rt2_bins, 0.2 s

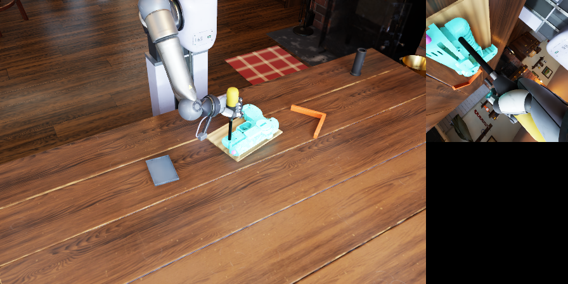R 507 -67 167, 56 80 -23, -83 53 -18, 0, tips 31 50 88, 16 28 67, 5 26 65, -7 22 61. Base. Camera 1259 -654 884, -63 39 -67, 52 85 1

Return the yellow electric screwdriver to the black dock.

0 128 128 129 128 128 130 255 128 128 128 128 128 128 129 128 127 128 128 128 128 128 128
